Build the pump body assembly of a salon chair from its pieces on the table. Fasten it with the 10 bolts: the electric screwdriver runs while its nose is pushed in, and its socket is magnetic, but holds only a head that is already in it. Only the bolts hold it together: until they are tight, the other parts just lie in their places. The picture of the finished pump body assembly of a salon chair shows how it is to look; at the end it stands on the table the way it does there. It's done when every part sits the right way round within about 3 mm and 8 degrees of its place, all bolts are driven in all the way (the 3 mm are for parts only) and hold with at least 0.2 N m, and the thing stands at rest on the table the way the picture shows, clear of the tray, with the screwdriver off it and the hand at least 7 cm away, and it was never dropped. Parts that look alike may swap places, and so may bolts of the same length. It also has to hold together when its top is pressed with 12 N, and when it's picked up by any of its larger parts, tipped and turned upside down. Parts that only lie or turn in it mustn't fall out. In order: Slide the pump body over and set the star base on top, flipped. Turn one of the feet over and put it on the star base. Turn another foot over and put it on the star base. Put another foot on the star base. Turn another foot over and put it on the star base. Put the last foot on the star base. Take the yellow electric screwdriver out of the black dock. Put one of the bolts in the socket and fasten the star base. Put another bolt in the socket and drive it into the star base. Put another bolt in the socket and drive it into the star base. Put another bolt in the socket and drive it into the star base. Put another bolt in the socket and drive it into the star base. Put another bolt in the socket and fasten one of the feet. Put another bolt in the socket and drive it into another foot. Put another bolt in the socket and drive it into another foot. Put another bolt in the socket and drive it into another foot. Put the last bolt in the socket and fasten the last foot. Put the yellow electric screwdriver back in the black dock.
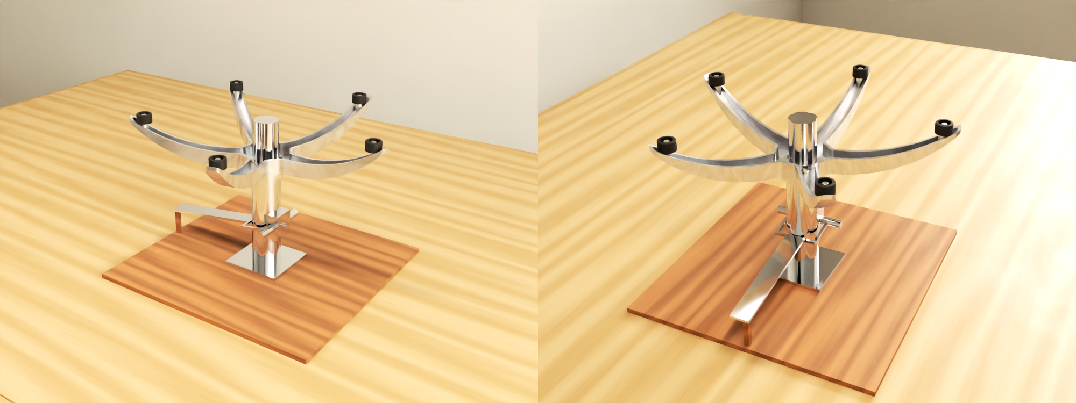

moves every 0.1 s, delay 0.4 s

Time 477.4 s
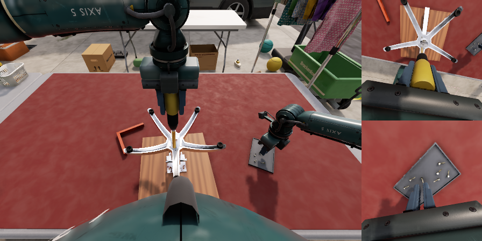C548 R589645334501600500583500555008e622559274 L497571318500600497600500499034e424517304 E500547

hold
L500499500
hold
hold
hold
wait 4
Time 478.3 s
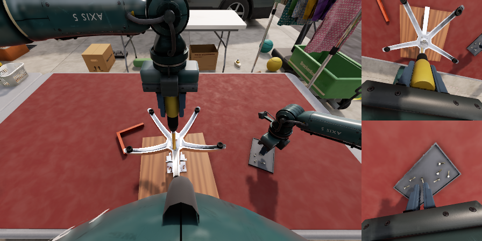C548 R589645334500600500583500555008e622559274 L497572318500600497600500499034e424518304 E500547

hold
hold
hold
hold
hold
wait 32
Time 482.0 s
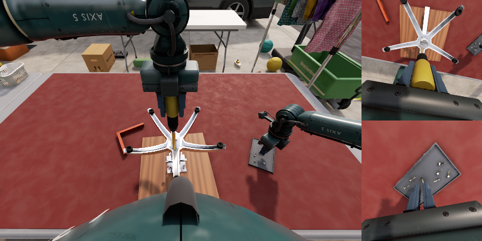C548 R589645334500600500583500555008e622559274 L497572318500600497600500499034e424518304 E500547

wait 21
L501499501
hold
L502500503
L503501504
L502503504
L501503503
L501503502
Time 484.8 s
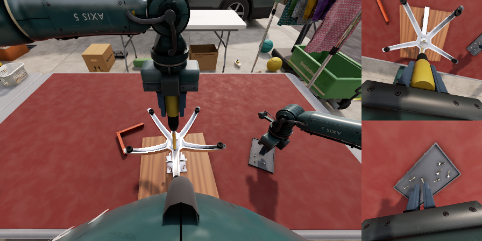C548 R589645334500600500583500555008e622559274 L498572318500600497600500499034e424518304 E500547

L501503502
L501503501
L500499500501500500500
hold
hold
